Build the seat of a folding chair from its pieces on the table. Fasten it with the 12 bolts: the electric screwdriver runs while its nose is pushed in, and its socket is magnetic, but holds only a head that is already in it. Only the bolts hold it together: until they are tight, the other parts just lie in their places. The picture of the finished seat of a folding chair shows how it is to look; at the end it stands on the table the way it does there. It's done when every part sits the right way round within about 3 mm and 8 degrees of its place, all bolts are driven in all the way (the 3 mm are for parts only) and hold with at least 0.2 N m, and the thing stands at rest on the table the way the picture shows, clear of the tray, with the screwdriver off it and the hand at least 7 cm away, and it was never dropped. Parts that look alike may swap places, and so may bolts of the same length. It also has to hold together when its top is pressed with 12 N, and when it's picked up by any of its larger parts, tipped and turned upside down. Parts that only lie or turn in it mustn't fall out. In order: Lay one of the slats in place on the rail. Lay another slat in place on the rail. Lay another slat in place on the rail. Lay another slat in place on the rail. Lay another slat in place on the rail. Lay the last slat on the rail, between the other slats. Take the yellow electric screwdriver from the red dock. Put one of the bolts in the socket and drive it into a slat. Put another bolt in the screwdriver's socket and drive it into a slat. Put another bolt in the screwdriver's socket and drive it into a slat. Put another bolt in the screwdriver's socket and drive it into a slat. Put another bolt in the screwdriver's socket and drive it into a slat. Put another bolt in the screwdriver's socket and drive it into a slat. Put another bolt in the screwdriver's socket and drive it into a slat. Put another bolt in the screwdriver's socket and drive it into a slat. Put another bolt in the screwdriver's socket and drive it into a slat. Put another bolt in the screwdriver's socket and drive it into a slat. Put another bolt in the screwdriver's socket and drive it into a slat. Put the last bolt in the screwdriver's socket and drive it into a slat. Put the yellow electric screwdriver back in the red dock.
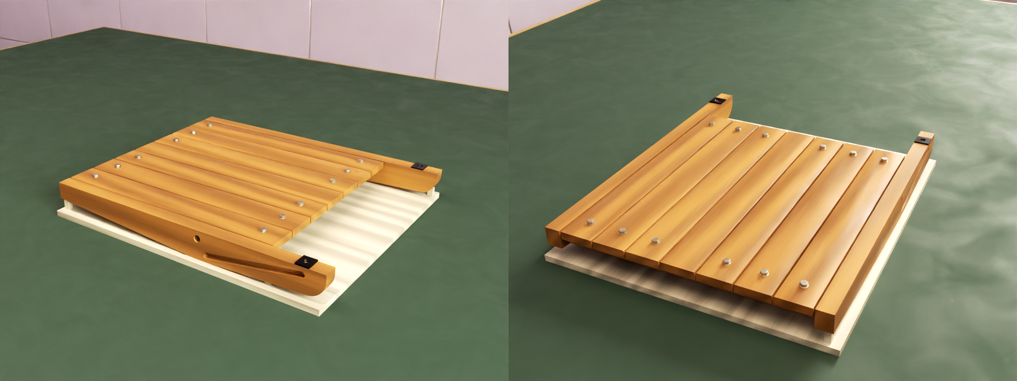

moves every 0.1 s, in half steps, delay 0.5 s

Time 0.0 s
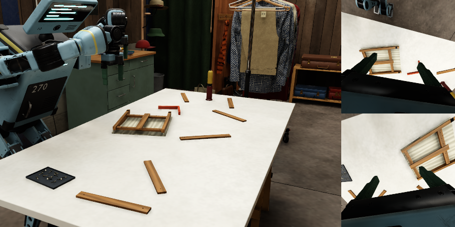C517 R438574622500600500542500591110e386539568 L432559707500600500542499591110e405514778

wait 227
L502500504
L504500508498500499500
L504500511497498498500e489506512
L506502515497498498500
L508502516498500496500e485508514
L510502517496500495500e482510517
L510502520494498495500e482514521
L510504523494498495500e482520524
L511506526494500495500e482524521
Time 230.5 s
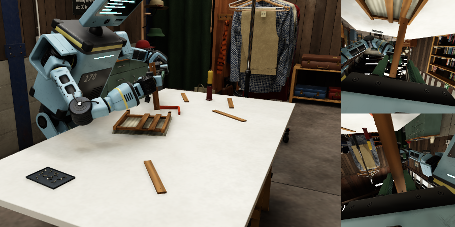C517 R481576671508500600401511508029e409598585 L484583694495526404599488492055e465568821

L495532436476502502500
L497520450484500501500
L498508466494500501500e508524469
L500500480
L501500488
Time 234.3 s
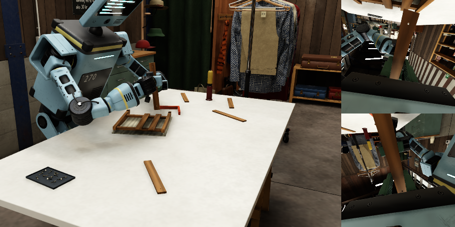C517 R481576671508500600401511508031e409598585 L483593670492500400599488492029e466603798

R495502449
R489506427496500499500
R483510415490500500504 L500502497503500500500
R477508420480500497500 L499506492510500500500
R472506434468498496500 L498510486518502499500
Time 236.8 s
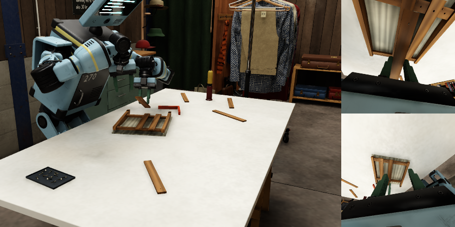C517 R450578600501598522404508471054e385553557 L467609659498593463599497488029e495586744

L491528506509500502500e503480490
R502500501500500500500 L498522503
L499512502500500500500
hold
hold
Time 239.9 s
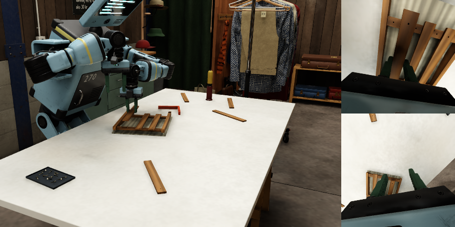C517 R445578591499600500406499466057e381548557 L453626663501600501599499489029e494576727

hold
L500504500
hold
hold
hold
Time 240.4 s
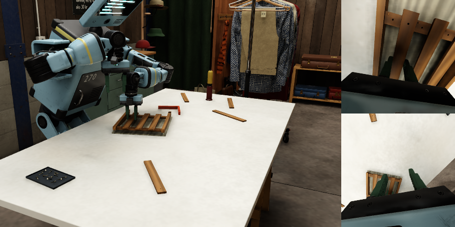C517 R445578591499600500406499466057e381548557 L453631663501600501599499489029e493580728

L500502500500500500515
L500502500500500500507
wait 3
L500492500
L500480500500500500504
L502462501
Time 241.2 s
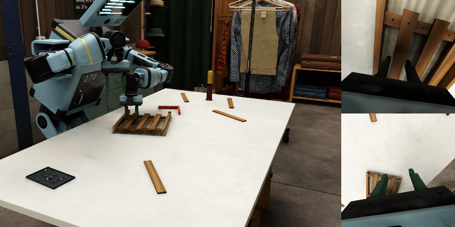C517 R445578591499600500406499466057e381548557 L453632663501600501599499489036e493580728

L502446501500500500507
L502436501e510462493
L500432500
L500444500
L500464500e506468495
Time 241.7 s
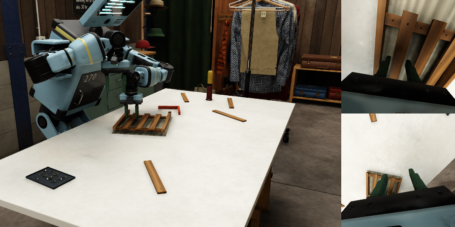C517 R445578591499600500406499466057e381548557 L453628664501600501599499489040e494578728

L500482500
L500492500500500500506
hold
L500500500500500500497
hold
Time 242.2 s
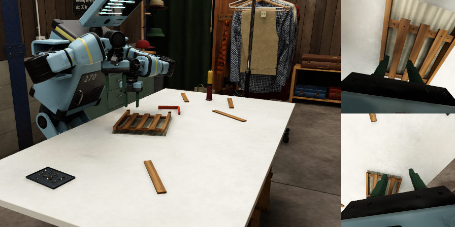C517 R445578591499600500406499466057e381548557 L453613664501600501599499489047e496569726

hold
hold
hold
hold
hold
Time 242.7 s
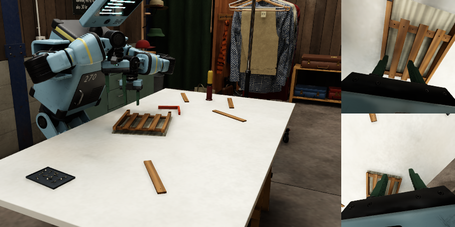C517 R445578591499600500406499466057e381548557 L453612664501600501599499489050e496568726

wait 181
L502500504500498500500
L515502516500486500500
L529502534500474500504
L548502556500460500500
L561502573500450500500e520498597
L567502577500444500500
L568502576500442500500
L565502576500444500500
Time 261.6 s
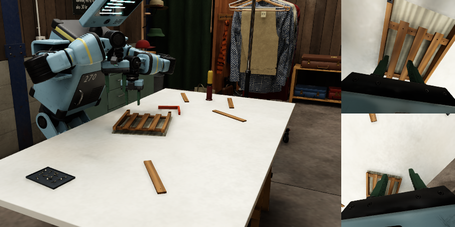C517 R445578591499600500406500466057e381548557 L456612667501600501600499499054e498568731

L566500579500444500503
L567500580500444500500
L569504579500444500500
L564508578502444501496e475486594
L559508579503444500500
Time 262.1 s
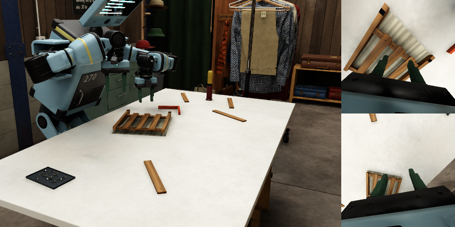C517 R445578591499600500406500466057e381548557 L475612690500600500585499553054e501568759

L557506580501444498500
L555504583500444500500
L551502585500444500500
L545500586501444498500
L544500585501444498500
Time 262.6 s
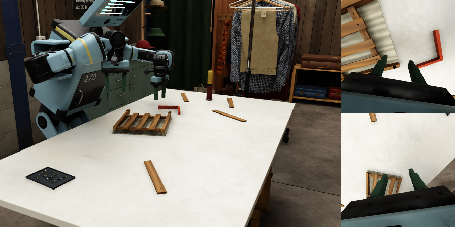C517 R445578591499600500406499466057e381548557 L491613710500600501551499586053e494566786

L544502585500444500505
L544502588500442500500
L543504589500442500500
L539504591500444500500
L534504595500444500500
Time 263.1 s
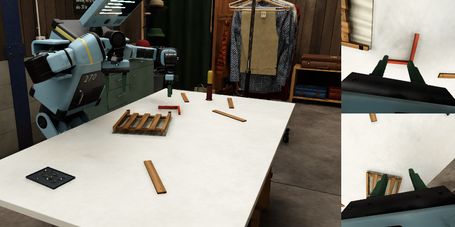C517 R445578591499600500406500466057e381548557 L504614733500600501500499600053e483562806

L528502596501444498500
L528500593501444498503
L527500595500444500500
L526502599500442500496
L523502600501442498500
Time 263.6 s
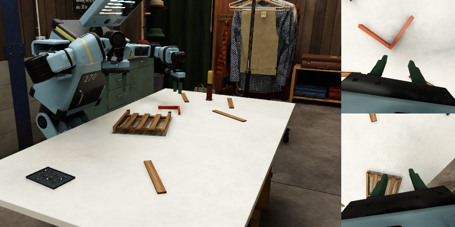C517 R445578591499600500406499466057e381548557 L516615760499600500443500582058e470556819

L522500598501444498500
L524502598500444500500
L524504598500444500500
L523504587500450500500
L517504570500460500500
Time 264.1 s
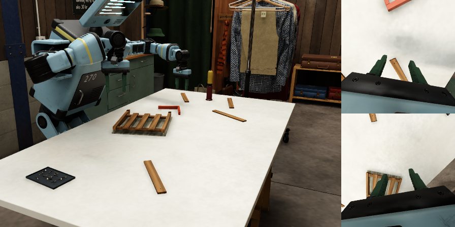C517 R445578591499600500406499466057e381548557 L523615787500600500409500541057e459551827

L513502547501472498500
L507500530501482498500
L502500514
hold
hold
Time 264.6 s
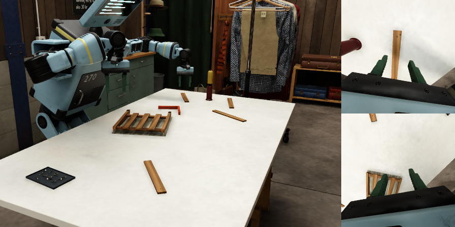C517 R445578591499600500406499466057e381548557 L528616809500600499400500497057e455548828

hold
hold
hold
hold
hold
hold
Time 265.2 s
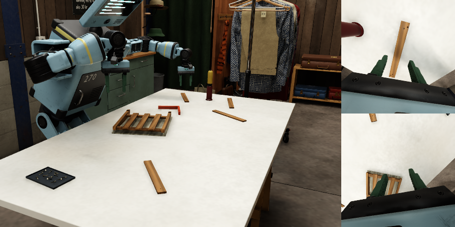C517 R445578591499600500406499466057e381548557 L529616812500600500400500492057e454548829

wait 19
L501508496500500500496
L501528488
L501550478500500500493
L503570470
L504576471500500500496
L500564480
L496546492
L498532499500500500500
L502522501
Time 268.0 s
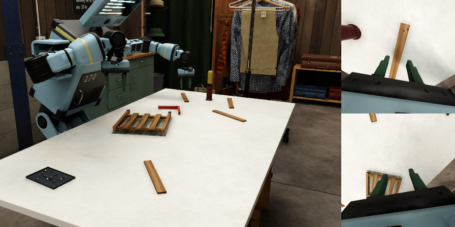C517 R445578591499600500406499466057e381548557 L529624809500600500400500492046e457551827

L503514500
L502508501
hold
hold
hold
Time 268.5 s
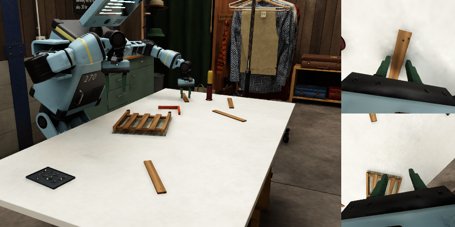C517 R445578591499600500406499466057e381548557 L529638805500600499400500492042e461554825

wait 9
L500500500
hold
hold
L500500500500500500460
L500500500500500500460
L500500500500500500462
hold
R504502505504502498500 L500486500
R508504516511506496500 L496464499
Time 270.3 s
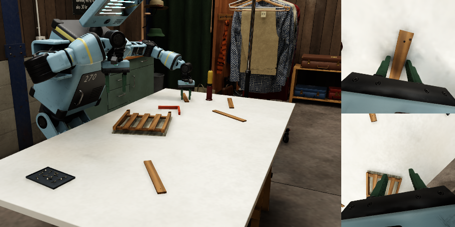C517 R445578591499600500406499466057e381548557 L529639805500600500400500492038e461555825

R511506528520510490500 L489448484496502502500
R518508543531516486500 L481442456486506505500
R523508550536520485503 L473444430480510507500
R525506554539520484500 L467450411476512509500
R525504554541518485495 L463456403473512512500
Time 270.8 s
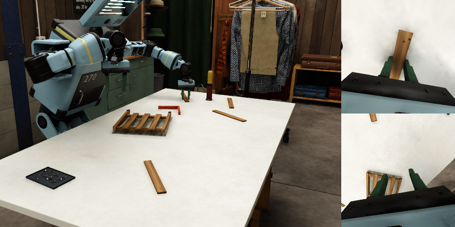C517 R446578592500600502405501468057e381549557 L529637805500600500400500492029e460553826

R522506551541518488500 L463458403472512511500
R522506551541518488500 L465456404472514511500
R522506551543518489500 L465454404470514510500
R522504551543516492500 L463456403471512508500
R522504551543516492500 L461460401471510508500
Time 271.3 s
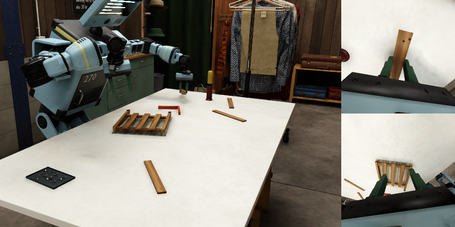C517 R451580604516594531403521486060e376554556 L523623789494599484400494500029e457550827

R523504550543514492500 L460458400470512507500
R525504551545512493503e490524503 L460456400468512506500
R522504551546512495497 L463456403468510506500
R519504549545512496500 L465458404468510506500
R517502545542510497500 L463462403468510506500
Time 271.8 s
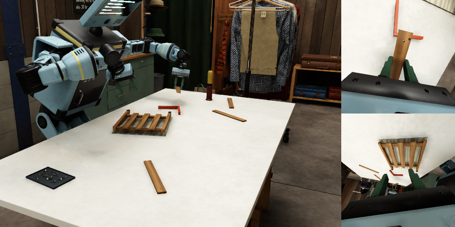C517 R457581619531574561405529512055e371561556 L513611762482590461402487515029e459551826

R517500538535506496500 L464466401469510504500
R512500527527504498500 L463468403469510504500e528516479
R508500516518502499500 L463468405468508503500
R504502511511502498500 L463468405466506502500
R501504506 L464472401466508502500e537530467
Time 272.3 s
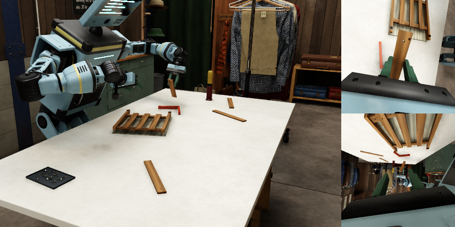C517 R463582632542542581409523535052e370569557 L502599736472575439405488529029e464554823

L464472398466506502500
L462472400466506502500
L461472401466506502500
L461476401466504502500e538546446
L461478401466502502500
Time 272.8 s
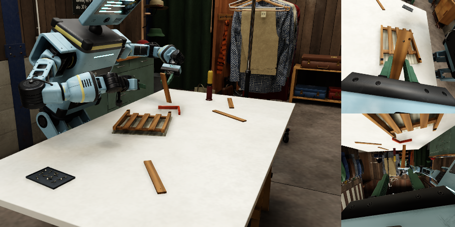C517 R465583638545525586411517542052e371574559 L491590706464550421408496540029e473560816

L461476401464502501500
L463474405467502501500
L471474416472500501500
L479480434477500500500
L487488458486498499500
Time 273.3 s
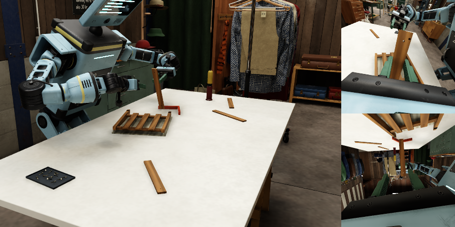C517 R465583638545525586411517542052e371575559 L482584682459526412410507544029e483573802

L493494480491498498500
L496498492
hold
hold
hold
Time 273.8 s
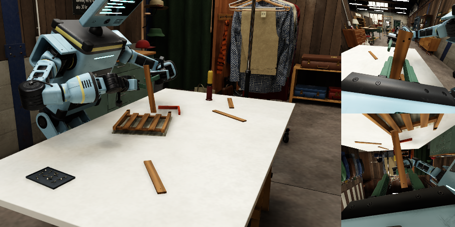C517 R465583638545525586411518542052e371575559 L474577659458501409411518542029e488586785

hold
hold
hold
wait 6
R504504508503498500497
R512514524511498496500
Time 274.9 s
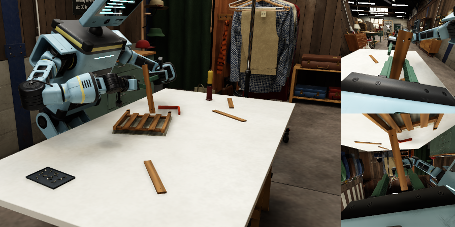C517 R465583638545525586411518542052e371575559 L473577658458500409411519541029e488587784

R523528542519496492495
R531540556526494489500
R534540558527494488500
R531532553523496490500
R523520542515498494500
R516510532
R510504523501500498503
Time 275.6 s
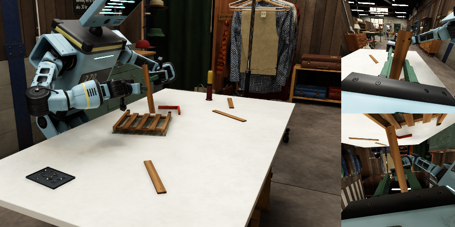C517 R470588646543512590410517541044e377586564 L473577658458500409411519541029e488587784

R506500515
R504500508500500500495
R502500501
hold
hold
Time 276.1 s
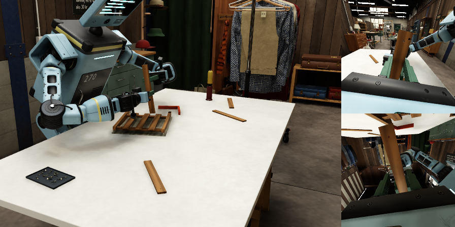C517 R476593657541498591410517541047e384598572 L473577658458500409411519541029e488587784

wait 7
R500500503
R502500504
R501498506
hold
hold
R500500500500500500493
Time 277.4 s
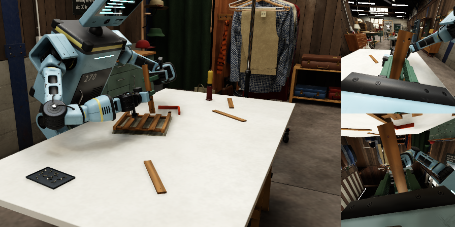C517 R476593658541498591410517541042e385599573 L473577658458500409411519541029e488587784

hold
hold
R500500500500500500493
hold
R500500500500500500493
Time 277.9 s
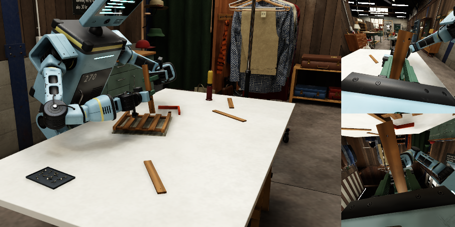C517 R476593659541498591410517541040e385599573 L473577658458500409411519541029e488587784

hold
hold
hold
hold
hold
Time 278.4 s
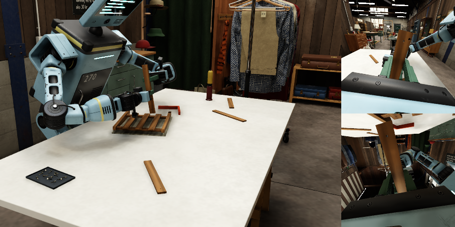C517 R476593659541498591410517541030e385599573 L473577658458500409411519541029e488587784

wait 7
L500500500500500500517
hold
hold
hold
hold
L505500514
L514500531e491494528
L523500552
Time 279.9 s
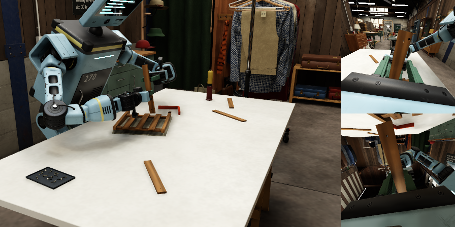C517 R476593659541498591410517541030e385599573 L473577658458500409411519541046e488587784

L530500570501502498500
R501502498494500501500 L532502571509502492500
R501508498486500505500 L530504560518502483505
R500514500476500509500 L526504549525502474500
R499520502465500514500 L524506545530502470500
R500522500459498515500 L524504545531504468500
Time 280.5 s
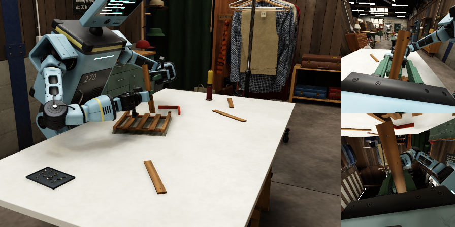C517 R476593659541498591410517541030e386599573 L477577666458500409411519541046e484585793

R503524500458498516500 L525502546533506469500
R501524498458498516500 L527504545534506468500
R500522497458498516500 L525506544534508468500e508456503
R499522494458498516500 L523504542533510469500
R499522494458498516500 L525500544533510469505
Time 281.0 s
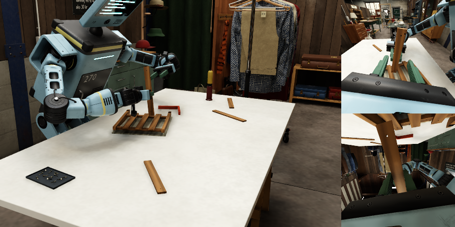C517 R476596659540521589409519537030e391584566 L484578682460527413417528547051e483571803

R501522496458498516500 L525500546534510471500
R501520496458498516500 L524500548535512473500
R499518494459498515500 L524500548535514473500
R498518493459496515500 L526500549535514473500
R498518493460496517500 L524500548536514475500
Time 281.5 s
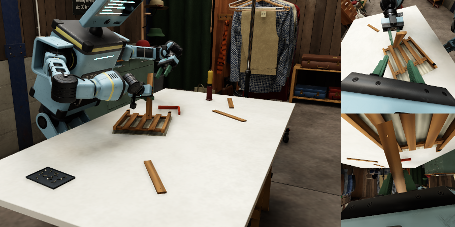C517 R476603658532562572405517527030e403564565 L492579695468566432431534564057e485560804

R498518493460496517500 L521500548536514475500
R498516493460496517500 L524498548535516476500
R498516493460496517500 L525496546537516477504e513476480
R498516493460496517500 L525496544534514481500
R498516493461496516500 L521496538531512486500
